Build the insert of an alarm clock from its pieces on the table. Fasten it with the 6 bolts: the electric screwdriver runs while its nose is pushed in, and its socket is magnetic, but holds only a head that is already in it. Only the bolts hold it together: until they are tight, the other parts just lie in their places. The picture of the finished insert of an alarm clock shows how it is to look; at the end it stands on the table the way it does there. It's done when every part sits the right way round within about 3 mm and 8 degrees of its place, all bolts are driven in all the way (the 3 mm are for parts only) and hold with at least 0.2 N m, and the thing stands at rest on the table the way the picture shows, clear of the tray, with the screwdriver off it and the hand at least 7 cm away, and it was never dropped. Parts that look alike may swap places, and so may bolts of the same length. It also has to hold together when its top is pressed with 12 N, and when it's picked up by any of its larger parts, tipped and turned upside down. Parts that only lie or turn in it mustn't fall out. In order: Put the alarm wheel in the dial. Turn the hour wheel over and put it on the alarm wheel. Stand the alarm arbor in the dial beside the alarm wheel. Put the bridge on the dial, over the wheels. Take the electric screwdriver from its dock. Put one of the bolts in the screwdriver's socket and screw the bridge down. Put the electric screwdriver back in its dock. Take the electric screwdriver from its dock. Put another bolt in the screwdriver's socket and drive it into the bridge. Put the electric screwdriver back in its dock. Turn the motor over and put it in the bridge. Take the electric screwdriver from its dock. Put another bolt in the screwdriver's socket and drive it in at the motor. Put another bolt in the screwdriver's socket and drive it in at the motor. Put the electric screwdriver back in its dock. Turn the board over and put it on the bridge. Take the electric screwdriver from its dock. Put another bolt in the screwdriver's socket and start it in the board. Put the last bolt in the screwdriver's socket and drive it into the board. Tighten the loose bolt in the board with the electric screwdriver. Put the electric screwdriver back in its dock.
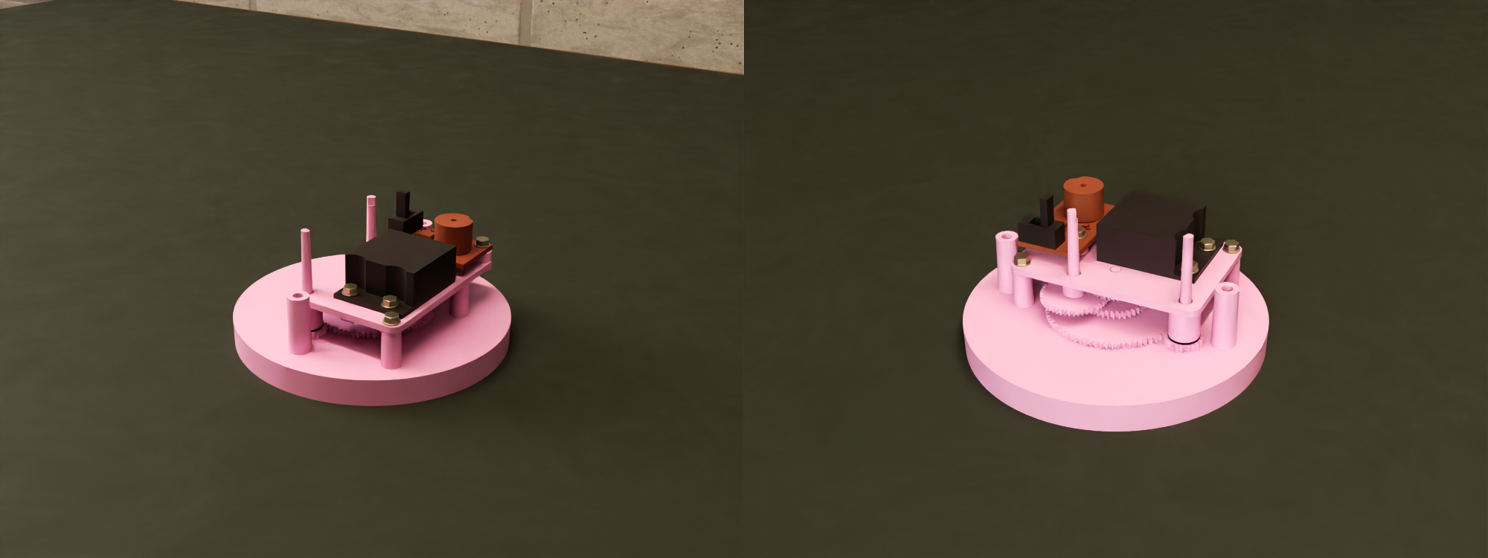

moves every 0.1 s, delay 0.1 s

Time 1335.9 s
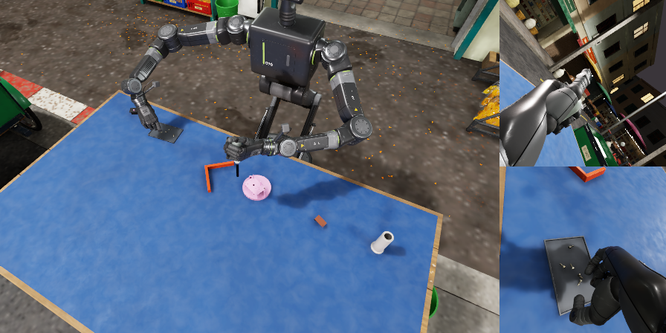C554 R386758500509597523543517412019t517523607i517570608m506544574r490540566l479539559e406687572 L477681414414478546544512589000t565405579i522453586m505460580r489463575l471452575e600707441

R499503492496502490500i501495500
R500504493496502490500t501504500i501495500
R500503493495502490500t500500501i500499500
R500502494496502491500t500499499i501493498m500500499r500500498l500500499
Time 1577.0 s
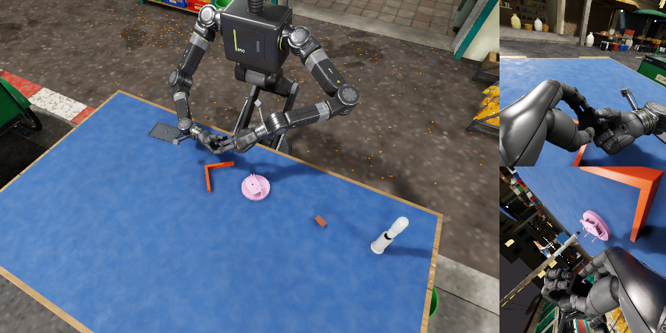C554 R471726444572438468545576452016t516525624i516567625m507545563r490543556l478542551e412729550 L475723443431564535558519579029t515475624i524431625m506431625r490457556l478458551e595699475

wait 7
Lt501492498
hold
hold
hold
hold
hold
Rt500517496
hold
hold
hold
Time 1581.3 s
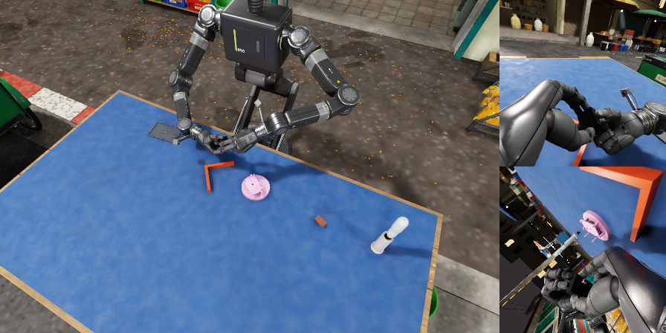C554 R471726444572438468545576452017t515524624i515567625m507545563r490543556l478542551e412729550 L475723443431564535558519579029t515475624i524431625m506431624r490457556l478458551e595699475

Rt500499500i500502500
Rt500498500i500502500
Rt500497500i500503500
Rt500491500i500509500m500499505r500498503l500499501
Rm500499506r500498506l501498505
Rt500495500m500500506r500498506l500498504
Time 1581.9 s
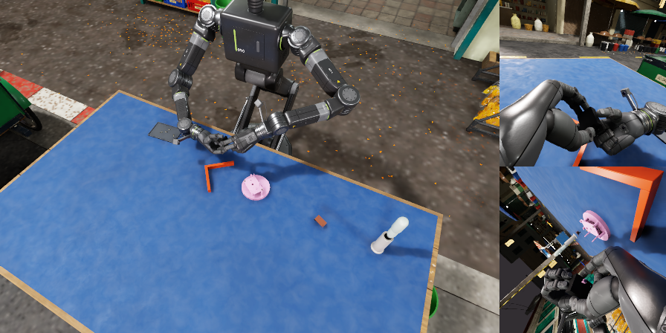C554 R471726444572438468545576452027t515517624i515575626m507544565r490541558l478542551e412729550 L475723443431564535558519579029t515475624i524431625m506431625r490457556l478458551e595699475

Rm499500506r500500503l501498506
Rm499500505r500500502l500499504
Rm500499504r500500502l500499504
Rr500500502l500500502
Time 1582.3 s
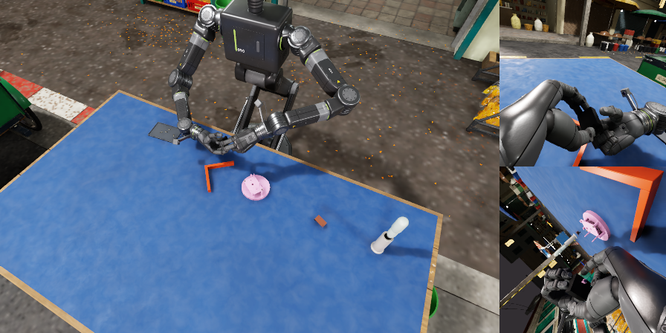C554 R471726444572438468545576452032t515514624i515579625m506544572r490540563l479539558e412729550 L475723443431564535558519579029t515475624i524431625m506431625r490457556l478458551e595699475

Rr500500502
R496502503m500500501r500500502
R491506506
R487509508
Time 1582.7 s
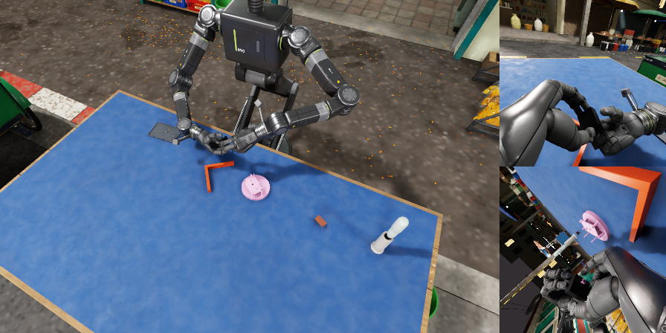C554 R470727445572438468545576452032t515514624i515579625m506543574r490540566l479539559e412730551 L475723443431564535558519579029t515475624i524431625m506431625r490457556l478458551e595699475

R486509508
R490508506499499501500 L500500501500499499500
R495504503498498503500 L501501500500498498500
R498501501496497507500 L503501498500496497500
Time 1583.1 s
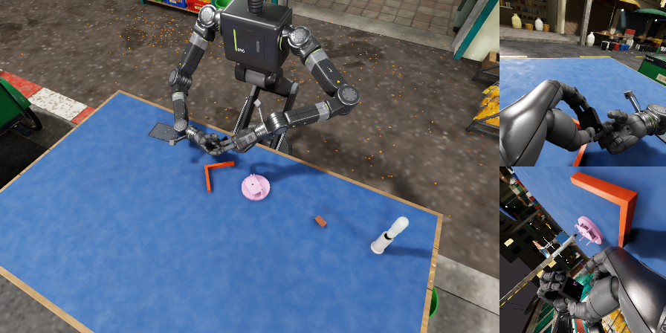C554 R466731447573439470544576452032t515514624i515579625m506543574r490540566l479539559e411730553 L475723443432565534557518580029t515475624i524431625m506431625r490457556l478458551e595698475

R498500500494496510500 L504501497500495496500
R498501500492495513500 L504502496501493494500
R498501500491493515500 L505502495501492493500
R498501500491493516500 L506502494501491492500
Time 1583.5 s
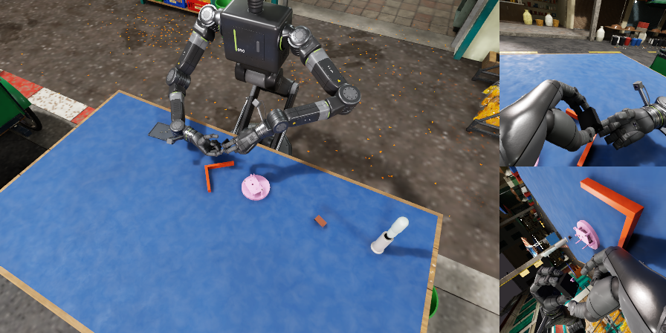C554 R466732447585450482534578447032t515514624i515579625m506543574r490540566l479539559e409726549 L477724440434570528551513585029t515475624i524431625m506431625r490457556l478458551e595697475

R499500499491493515500 L507504494501490491500
R499500500491493516500 L507504493501489491500
R499500500491493516500 L507503493501489492500
R498500500491493516500 L507503493501489491500
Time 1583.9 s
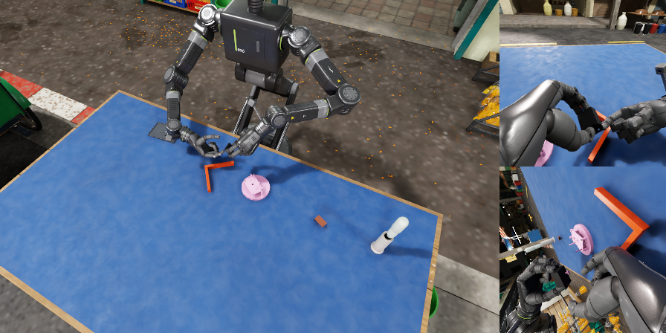C554 R466733447595470496522577440032t515514624i515579625m506543574r490540566l479539559e408720544 L481727436439577520538506592029t515475624i524431625m506431625r490457556l478458551e594697474

R499499500491493516500 L506504493501489491500
R499499500491493516500 L506503493501490491500
R499500501491493516500 L507503493501490491500
R499499501491493516500 L508503493501490491500
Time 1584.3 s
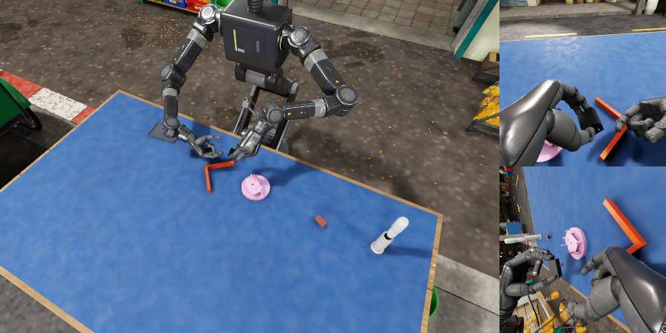C554 R465735447599493508511572432032t515514624i515579625m506543574r490540566l479539559e407714540 L484729432447584512524501597029t515475624i524431625m506431624r490457556l478458551e591697473

R499499501491493516500 L508503493501489491500
R500499500491493516500 L507503492501489491500
R501500501491493516500 L507503492501490491500
R501499501491493516500 L507504493501490491500e488496492
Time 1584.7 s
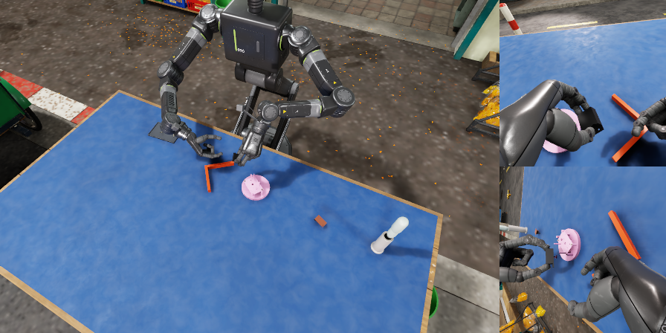C554 R466736448597518518502565424032t515514624i515579625m506543574r490540566l479539559e406709537 L487731428457590506509497600029t515475624i524431625m506431625r490457556l478458551e587697471

R501499501490492516500 L506504493501489491500
R501499501490493516500e497484494 L506504493501489491500
R501499502491493516500 L506504492501490491500
R500500502491493516500 L507504492501490491500
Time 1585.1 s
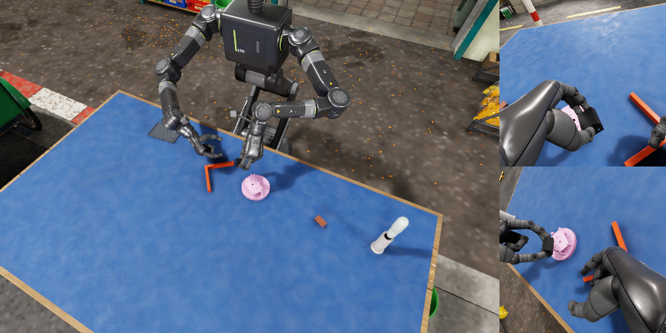C554 R466737448587543524497553416032t515514624i515579625m506543574r490540566l479539559e404702535 L491734424468595502493495600029t515475624i524431625m506431625r490457556l478458551e582696468

R501501502491493516500 L506505492501489491500
R501500502491493515500 L506504491501489491500
R501500502491493516500 L507504491501490491500
R501500502491493516500 L507503491501490491500
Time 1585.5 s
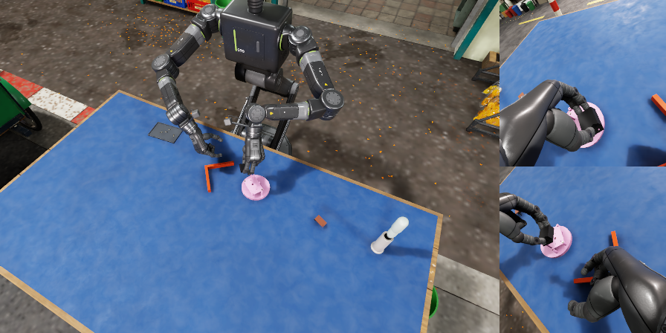C554 R466739448570567525495540408032t515514624i515579625m506543574r490540566l479539559e403698533 L495737420482598500475496597029t516475624i524431625m506431625r490457556l478458551e575696466

R501499501490493516500 L507503491501489491500
R502500501490493516500 L506504492501489491500
R503501502491493516500 L506504493501490491500
R503501502491493515500e500486495 L506504494501491492500
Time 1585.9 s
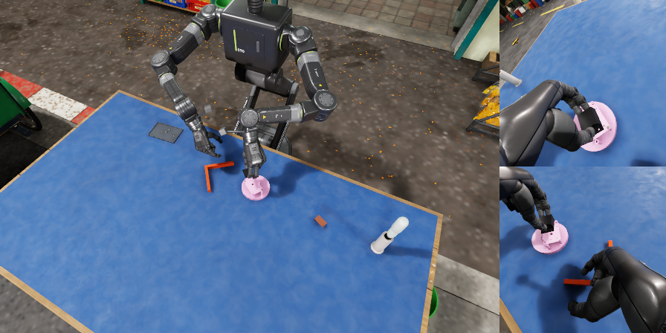C554 R466740448552582522496528404032t515514624i515579625m506543574r490540566l479539559e403693532 L497739416493600500462498592029t516475624i524431625m506431625r490457556l478458551e567695464

R503501503491493516500 L505505495500492494500
R503501503491493516500 L503507496500495496500
R503501503491493516500 L502508497500497497500
R503502503491493516500 L501510499500498498500
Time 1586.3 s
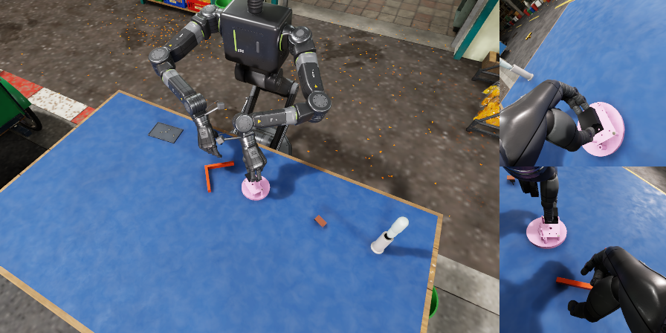C554 R466742449530594515501515401032t515514624i515579625m506543574r490540566l479539559e403688530 L499742414499600500454500589029t516475624i524431625m506431625r490457556l478458551e563696463

R503502503491493516500 L500511501
R502503503491493515500 L500512502
R501502503492494513500 L500513501
R501502503494495510500 L500512501
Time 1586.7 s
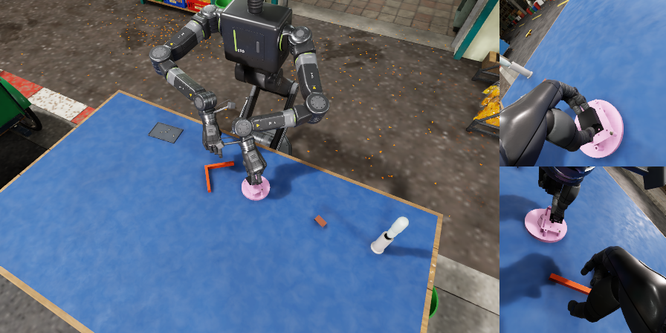C554 R466743449508600504509504400032t515514624i515579625m506543574r490540566l479539559e405685528 L499748414500600500453500588029t516475624i524431625m506431625r490457556l478458551e562699464

R500501503496496508500 L499511501e498502500
R500500502497498505500 L499507501
hold
hold
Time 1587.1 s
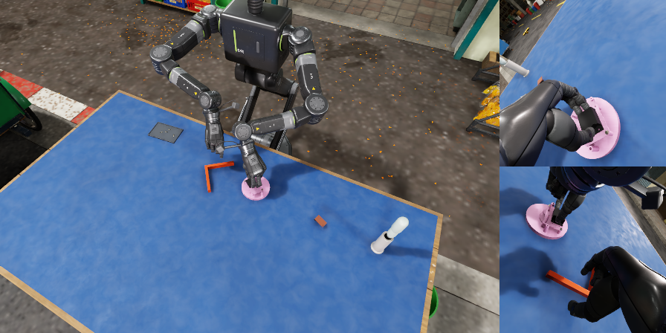C554 R466744449500600500513500401032t515514624i515579625m506543574r490540566l479539559e405684528 L499751414500600500453500588029t516475624i524431625m506431624r490457556l478458551e562699464

hold
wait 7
Lt500492498
hold
hold
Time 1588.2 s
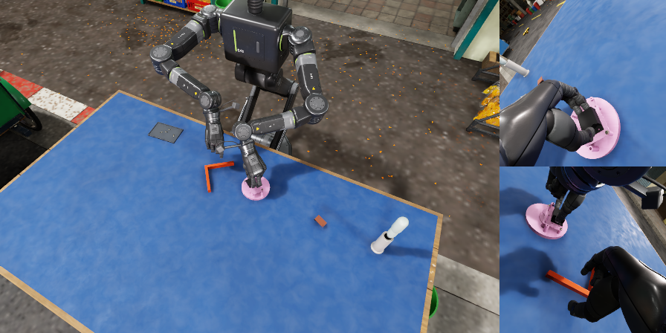C554 R466744449500600500512500401032t515514624i515579625m506543574r490540566l479539559e405684528 L499751414500600500453500588029t515475624i524431625m506431624r490457556l478458551e562699464

hold
hold
hold
hold
hold
hold
hold
hold
hold
hold
hold
hold
hold
hold
Lt501491498
hold
hold
hold
hold
Li499505499
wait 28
Lm500503500
hold
hold
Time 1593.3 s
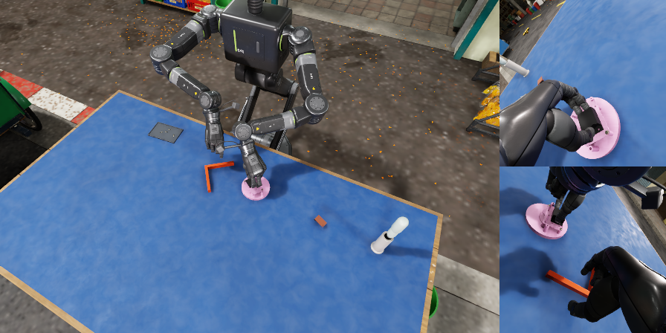C554 R466744449500600500512500401032t515514624i515579625m506543574r490540566l479539559e405684528 L499751414500600500453500588029t515474624i524431625m506431625r490457556l478458551e562699464

Lt501492499m500503499
hold
hold
hold
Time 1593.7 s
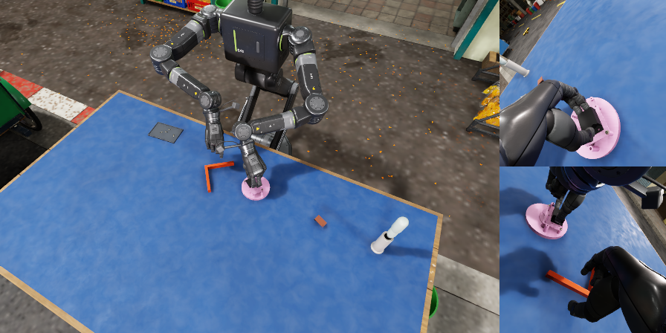C554 R466744449500600500512500401032t515514624i515579625m506543574r490540566l479539559e405684528 L499751414500600500453500588029t515475624i524431625m506431625r490457556l478458551e562699464

hold
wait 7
L499498500498501499500t501491498i500504499
L498497500
L498498501
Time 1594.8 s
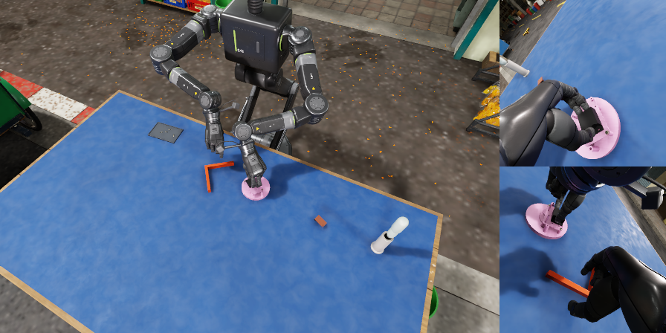C554 R466744449500600500512500401032t515514624i515579625m506543574r490540566l479539559e405684528 L499751413501600498454502589029t515475624i524431625m506431625r490457556l478458551e562699464

L499499501499500500500
L499500501
L499499501
hold
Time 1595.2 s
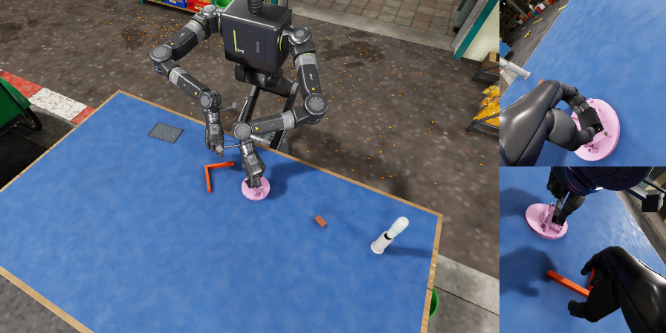C554 R466744449500600500512500401032t515514624i515579625m506543574r490540566l479539559e405684528 L499751413501600498454503589029t515474624i524431625m506431625r490457556l478458551e562699464

hold
L500499502
hold
L500499503
L499499503
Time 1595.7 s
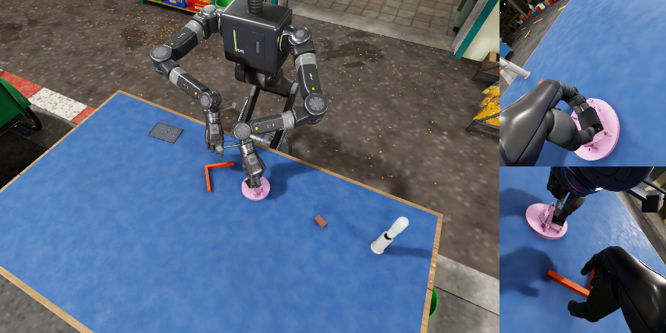C554 R466744449500600500512500401032t515514624i515579625m506543574r490540566l479539559e405684528 L499751413501600497454503589029t515474624i524431625m506430625r490457556l478458551e562700464

L498499501
hold
L498498499
L499498499
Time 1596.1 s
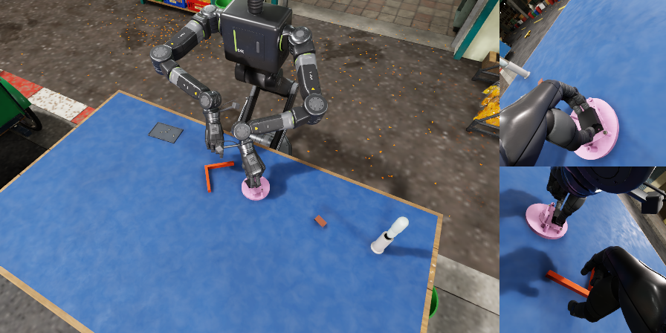C554 R466744449500600500512500401032t515514624i515579625m506543574r490540566l479539559e405684528 L498751414501600498454503589029t515474624i524431625m506430625r490457556l478458551e561700464

L501498500
L502499501
L502499502
L500499503
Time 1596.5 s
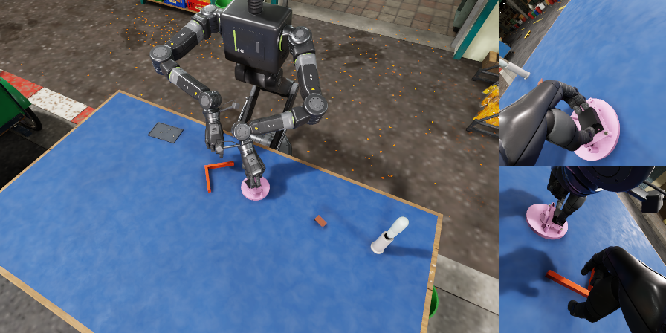C554 R466744449500600500512500401032t515514624i515579625m506543574r490540566l479539559e405684528 L499751413501600498454503589029t515474624i524431625m506430625r490457556l478458551e562700464

L499499504
hold
L498499502
L498498500
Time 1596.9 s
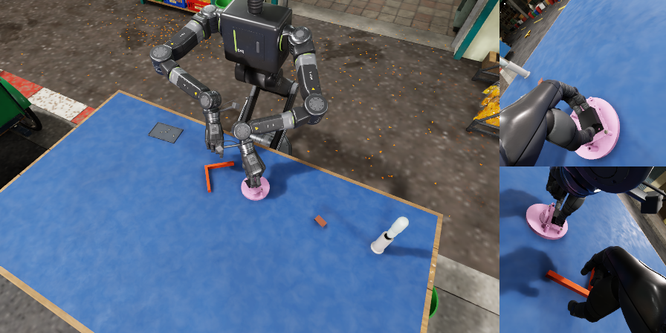C554 R466744449500600500512500401032t515514624i515579625m506543574r490540566l479539559e405684528 L499751414501600497454503589029t516474624i524430625m506430625r490457556l478458551e562700464

hold
L501497500
L502498500
L502498501
